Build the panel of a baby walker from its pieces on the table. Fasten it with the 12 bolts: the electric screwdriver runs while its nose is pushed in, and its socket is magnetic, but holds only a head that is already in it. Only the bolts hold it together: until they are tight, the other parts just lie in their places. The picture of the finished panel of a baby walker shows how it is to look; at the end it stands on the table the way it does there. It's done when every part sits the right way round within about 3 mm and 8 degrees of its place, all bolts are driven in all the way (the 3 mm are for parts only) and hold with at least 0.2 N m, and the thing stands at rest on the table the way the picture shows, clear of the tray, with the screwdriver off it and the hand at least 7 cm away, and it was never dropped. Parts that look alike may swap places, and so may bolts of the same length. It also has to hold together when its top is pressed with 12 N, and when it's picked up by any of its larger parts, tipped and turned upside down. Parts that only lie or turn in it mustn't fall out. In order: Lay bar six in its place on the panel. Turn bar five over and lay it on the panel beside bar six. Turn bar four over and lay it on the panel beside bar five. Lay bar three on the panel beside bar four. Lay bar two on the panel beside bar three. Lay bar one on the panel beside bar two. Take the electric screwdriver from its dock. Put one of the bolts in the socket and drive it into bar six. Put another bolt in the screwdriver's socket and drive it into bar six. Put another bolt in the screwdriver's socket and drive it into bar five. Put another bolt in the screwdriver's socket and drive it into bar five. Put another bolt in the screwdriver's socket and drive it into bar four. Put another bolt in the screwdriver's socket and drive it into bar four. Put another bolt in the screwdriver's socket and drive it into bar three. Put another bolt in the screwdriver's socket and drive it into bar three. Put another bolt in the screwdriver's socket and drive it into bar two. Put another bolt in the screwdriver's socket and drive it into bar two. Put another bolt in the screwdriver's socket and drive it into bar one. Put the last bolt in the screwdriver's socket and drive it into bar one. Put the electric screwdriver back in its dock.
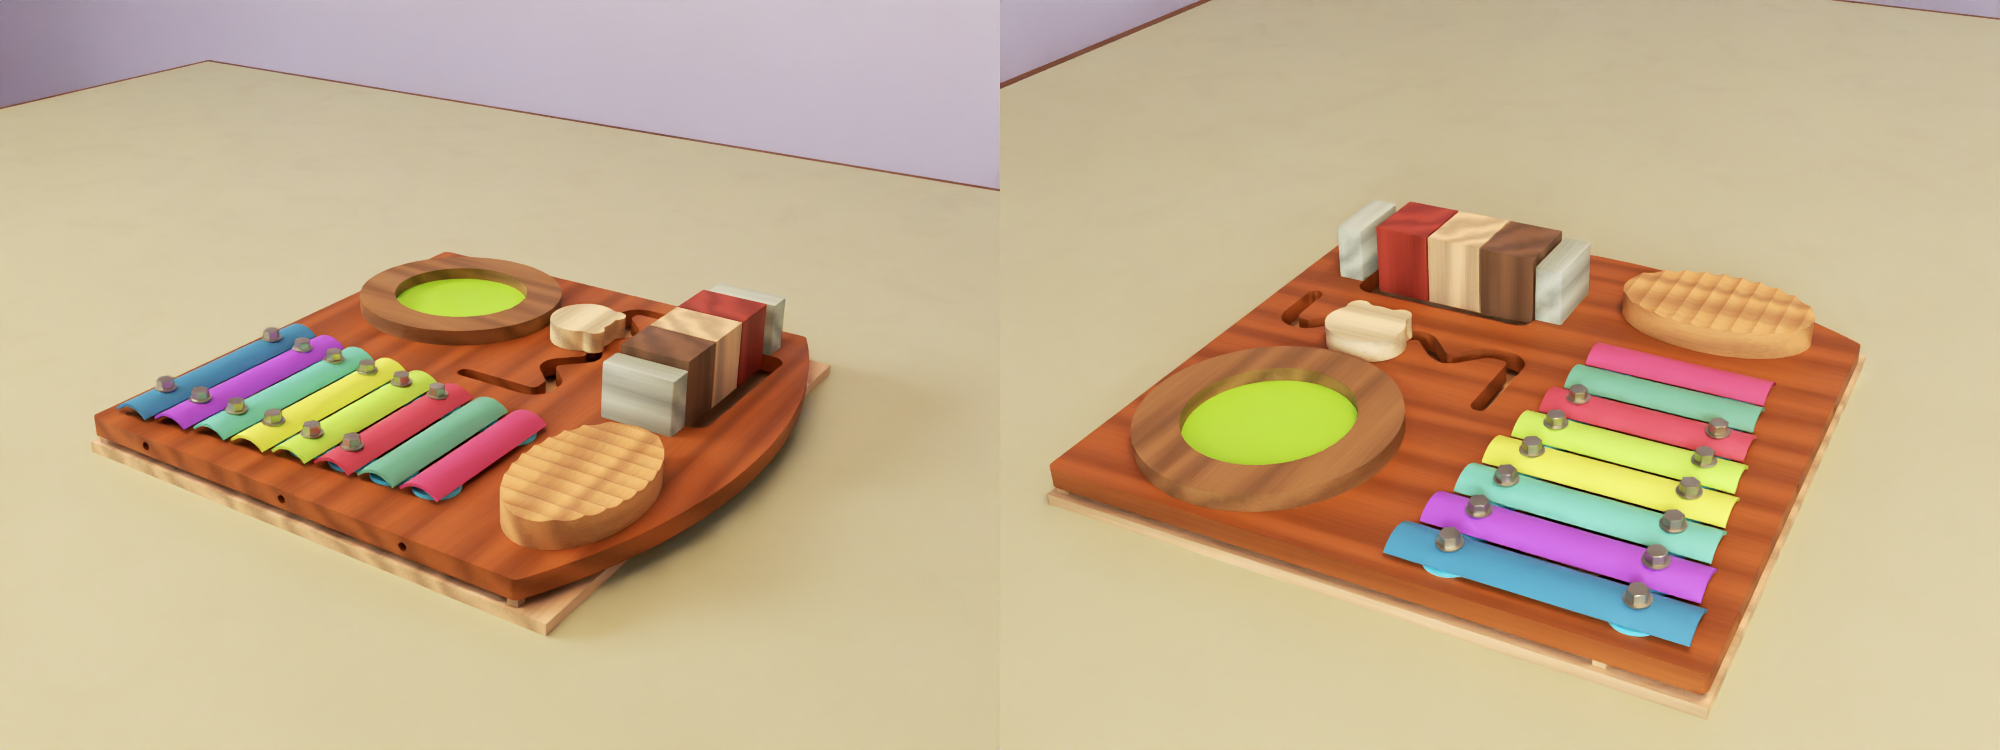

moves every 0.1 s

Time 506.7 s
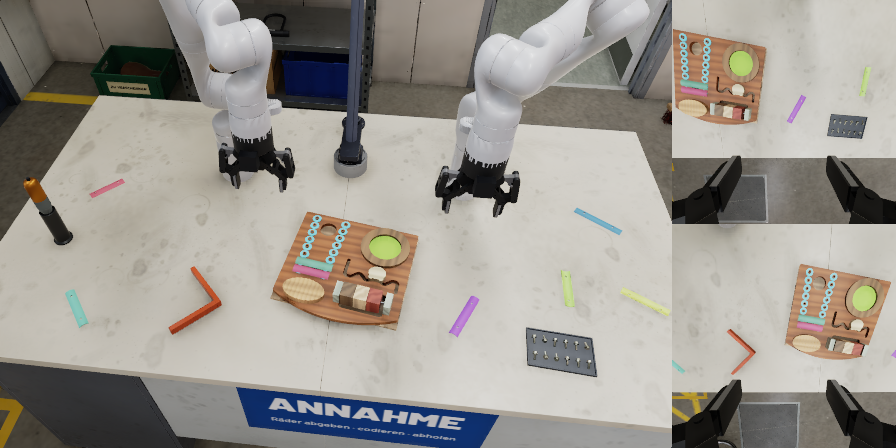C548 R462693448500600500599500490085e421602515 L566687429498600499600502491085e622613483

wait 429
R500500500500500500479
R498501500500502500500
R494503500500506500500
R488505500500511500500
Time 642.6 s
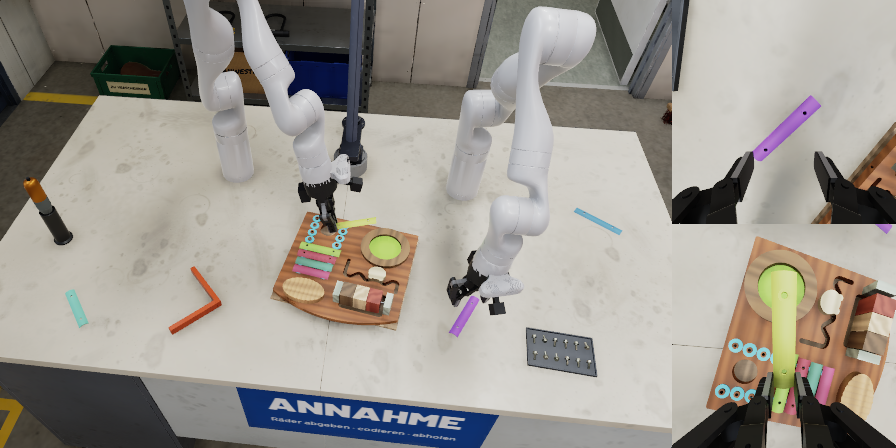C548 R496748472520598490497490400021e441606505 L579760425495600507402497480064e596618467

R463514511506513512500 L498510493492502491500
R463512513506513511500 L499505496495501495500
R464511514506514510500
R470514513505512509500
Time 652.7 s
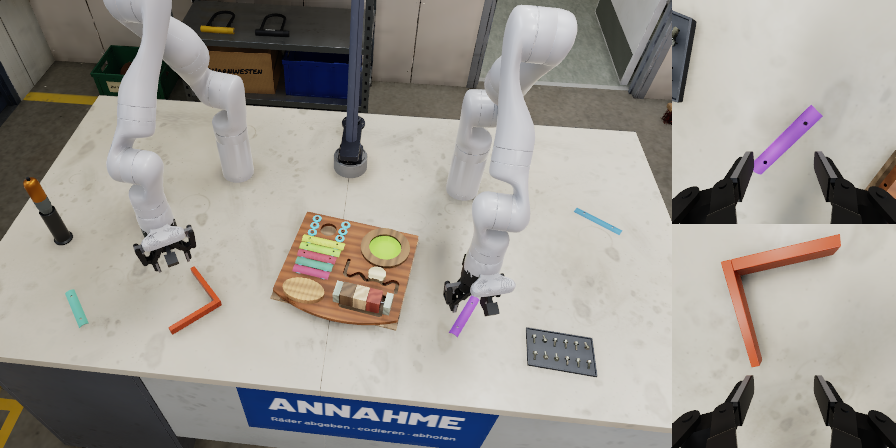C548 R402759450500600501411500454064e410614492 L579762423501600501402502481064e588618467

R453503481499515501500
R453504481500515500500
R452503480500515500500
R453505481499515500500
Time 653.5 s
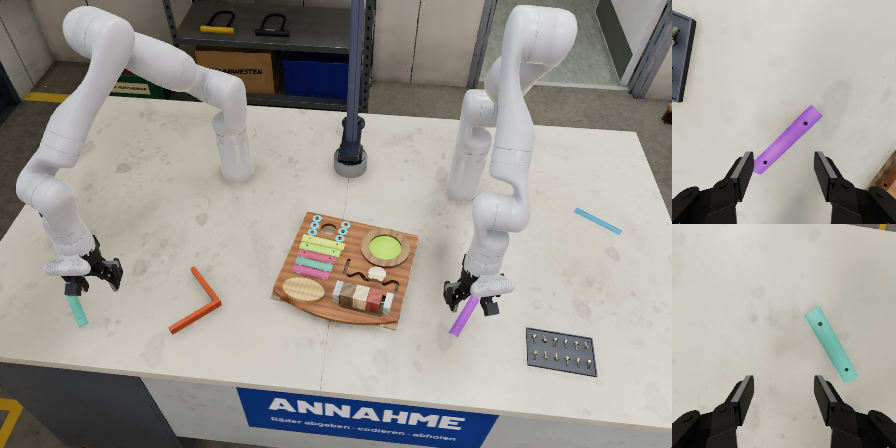C548 R360762433500600500400500500064e392627482 L579762423502600501402502481064e588618467

R458503483499514501500
R465504486499511500500
R475503491500507500500
R486501495500504500500
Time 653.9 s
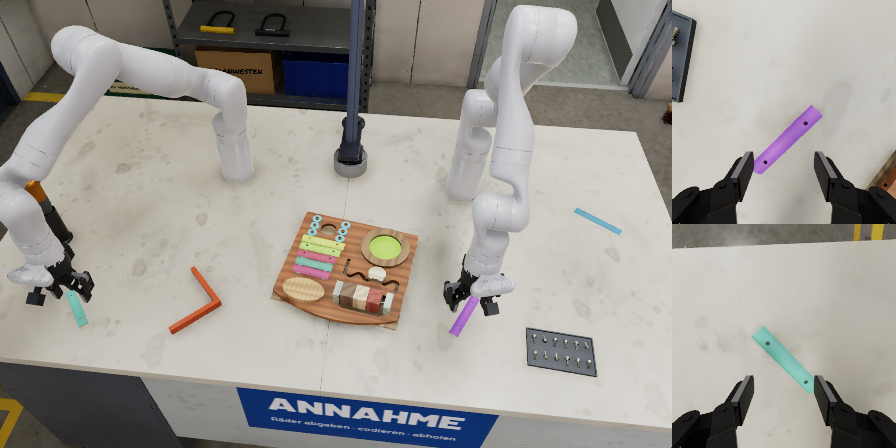C548 R347763428500600500401500514064e384635478 L579762423502600501402502481064e588618467

R495500497
hold
R500500500
hold
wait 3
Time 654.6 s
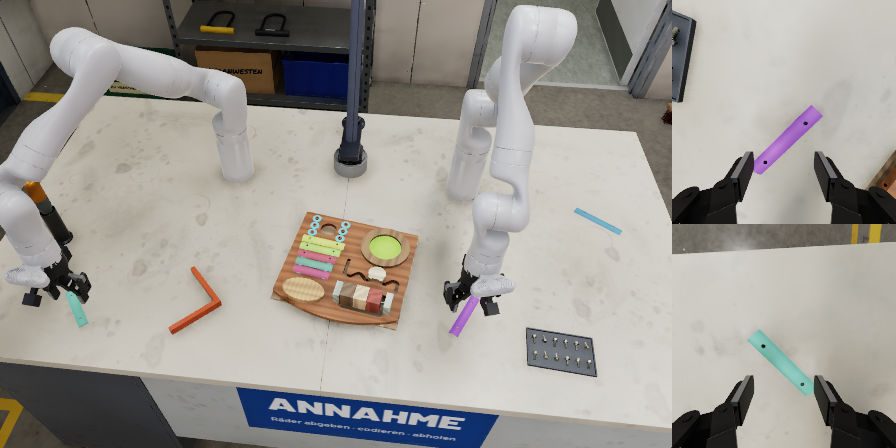C548 R346763428500600499401500515064e384636477 L579762423501600501402502481064e588618467

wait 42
R500501500
R500505499
R500511499
R500517499
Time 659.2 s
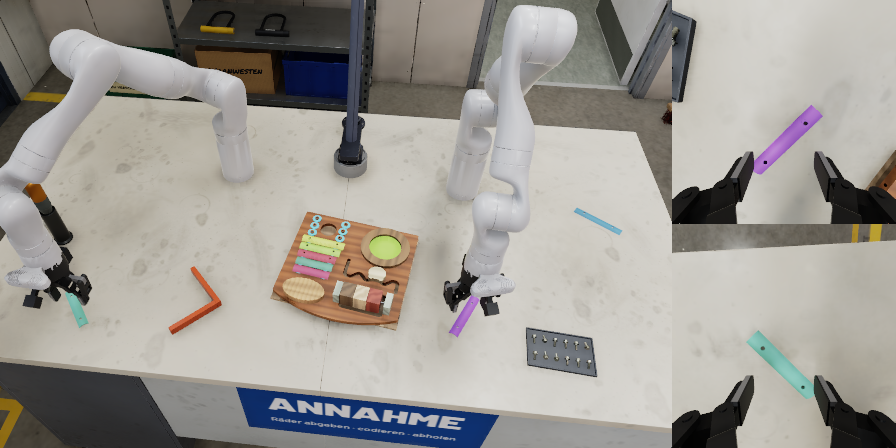C548 R346765427500600499401500515064e383637476 L579762423501600501402502481064e588618467

R500519499
R500516499
R500510500
R500505500500502500500
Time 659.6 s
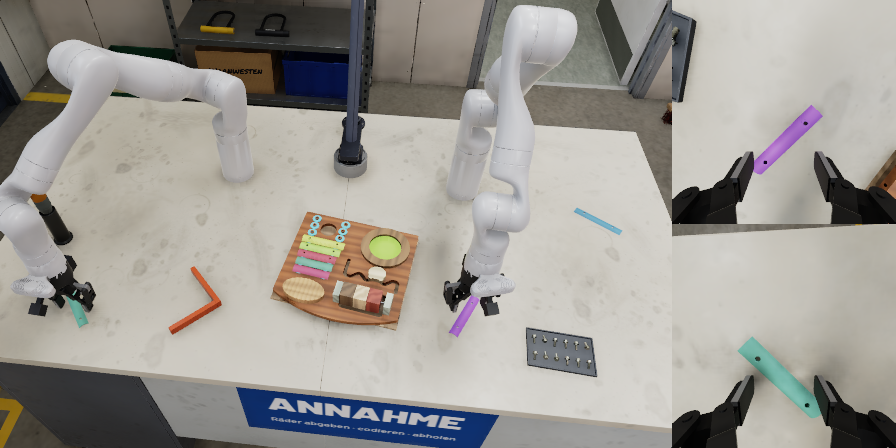C548 R346772427500600500401500515064e382641474 L579762423501600501402502481064e588618467

R500503500500503500500
R500502499500507501500e506501496
R500501500500513501500
R501501500500516500500
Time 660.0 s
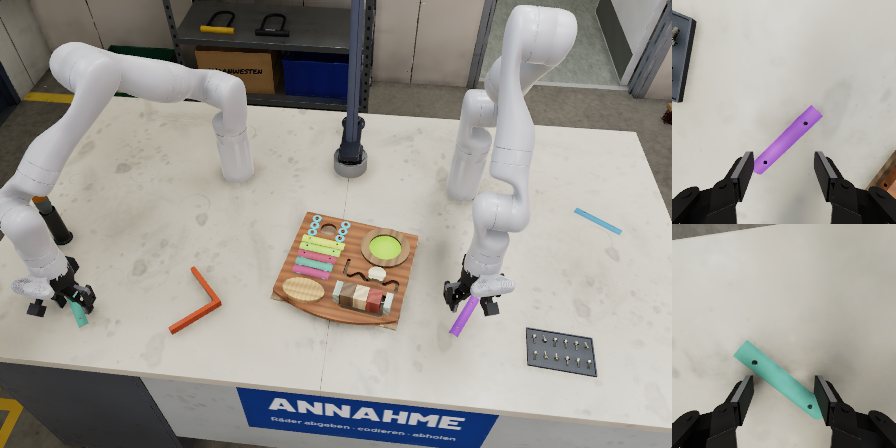C548 R346773427499600500403499526064e383641473 L579762423501600501402502481064e588618467

R500501499500517500500
R500501499500518500500
R500501500500518500500
R500500501500518500500
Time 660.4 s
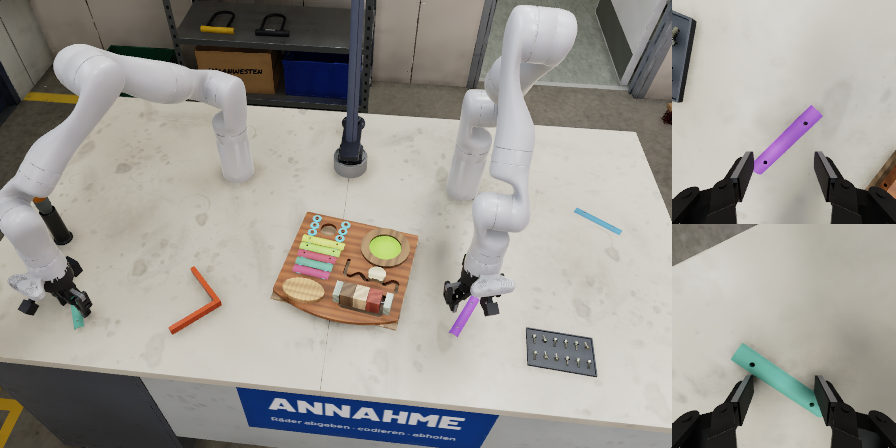C548 R346773427499600499413499550064e386641471 L579762423501600501402502481064e588618467

R500500501500517500500
R500500500500517500500
R500500500500518500500
R500500500500518500500
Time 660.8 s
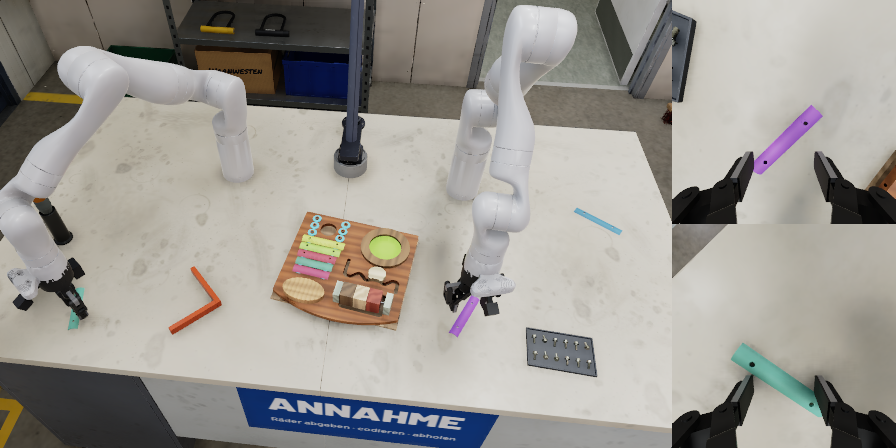C548 R346773427499600500429500570064e388642470 L579762423501600501402502481064e588618467

R500500500500517500500
R500501500500514500500
R500501500500510500507
R500501500500506500500
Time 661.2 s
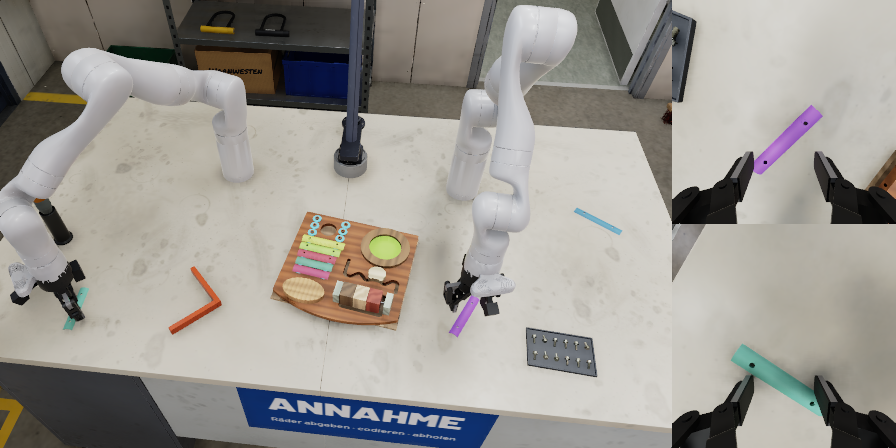C548 R346772426499600500445500584064e390642469 L579762423501600501402502481064e588618467

hold
R500501500
R499499500
R499495500
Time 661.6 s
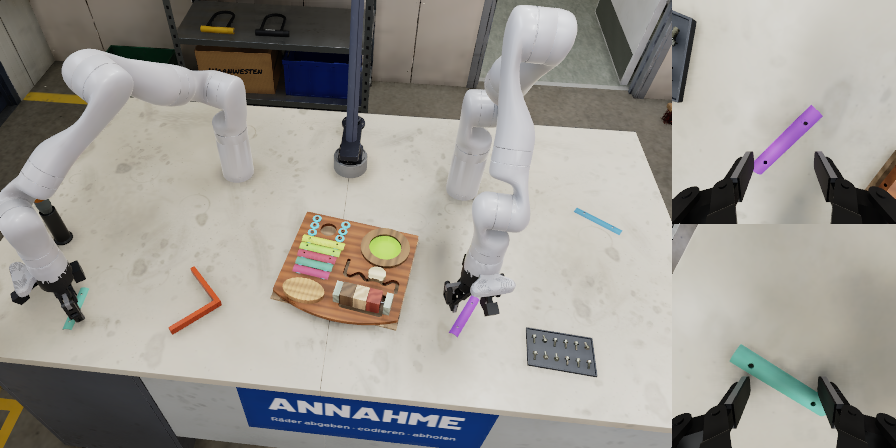C548 R346773427499600500447500585071e390642468 L579762423501600501402502481064e588618467

R500490500500500500460
R500487502500497500460
R501488505500493500460
R501492509500488500460
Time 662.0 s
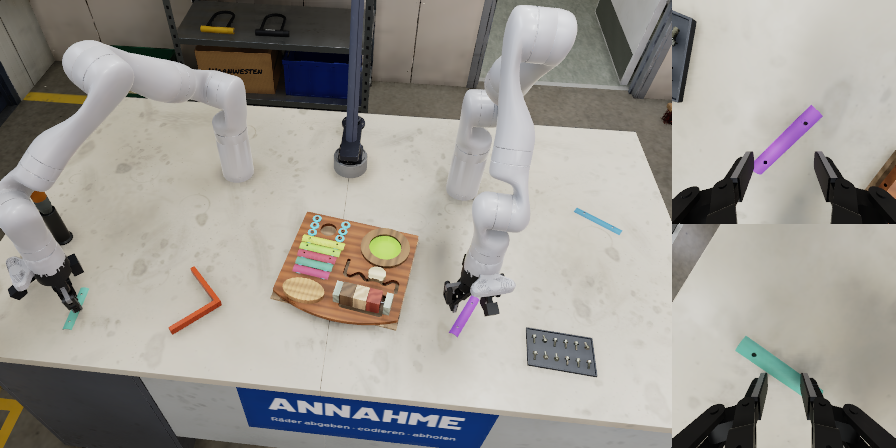C548 R346768428499600499441500581030e391639470 L579762423501600501402502481064e588618467

R501495512500484500469
R501498513500483500500
R501497512500483500500
R502499512500482500500
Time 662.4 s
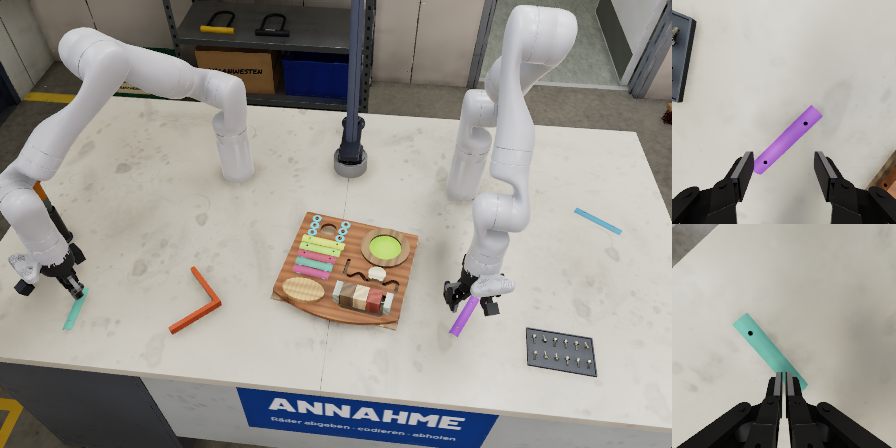C548 R347767433499600499423500564003e389635475 L579762423501600501402502481064e588618467

R501498513500482500500
R501498512500483500500
R501498512500483500500
R501498512500483500500
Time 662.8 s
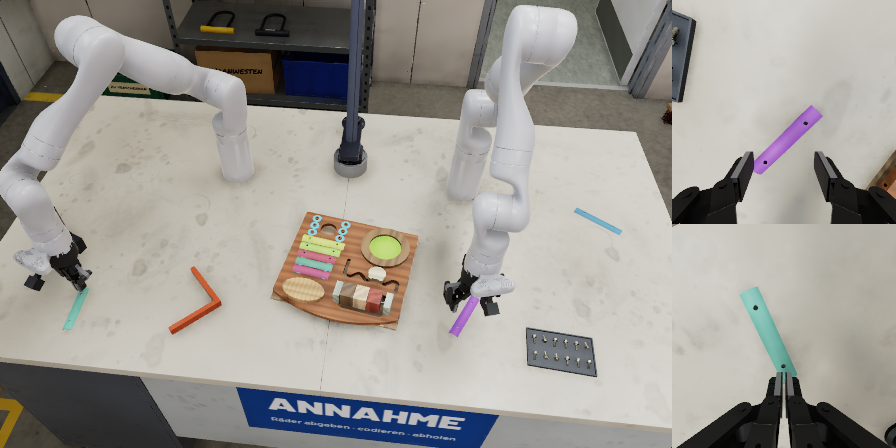C548 R347766439499600499409499541003e386632480 L579762423501600501402502481064e588618467

R501499513500483500500
R502499513501483500500
R502498511500483500500e497494508
R501498509500486499500
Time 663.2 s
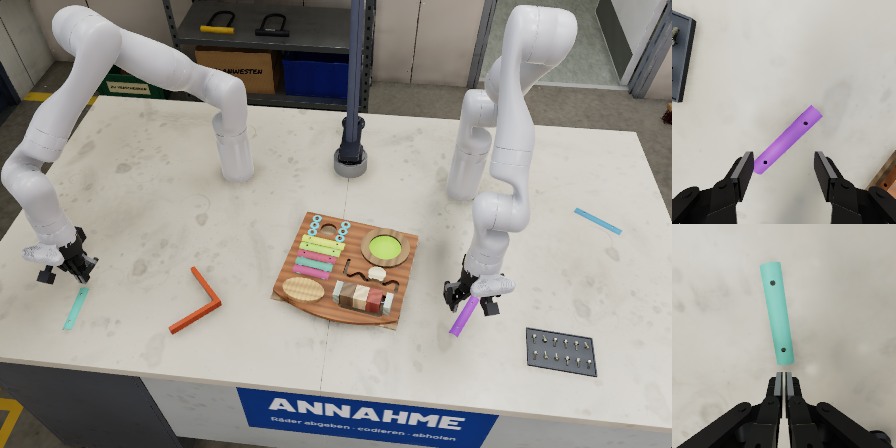C548 R348765444499600499402499518003e385629484 L579762423501600501402502481064e588618467

R501499508500490499500
R501499504500494500500
hold
hold
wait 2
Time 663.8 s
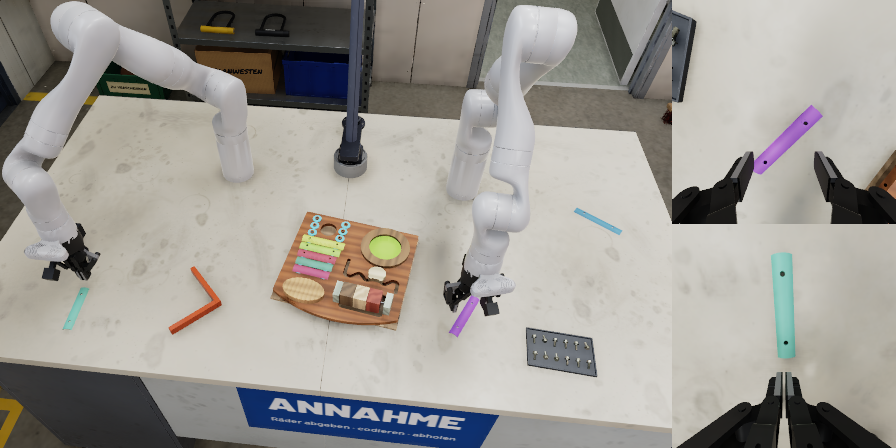C548 R348765445499600499401499510003e384628486 L579762423501600501402502481064e588618467

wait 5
R500501500
R499504500500498500500
R498507500500497500500
R497509500500497500500
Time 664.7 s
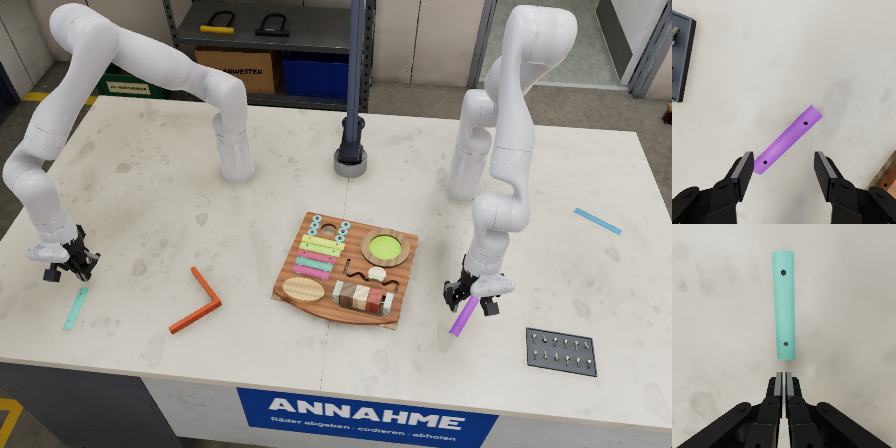C548 R347767445499600499400499508003e383629485 L579762423501600501402502481064e588618467

R497509500500497500500
R499509501
R499506501
R500503500
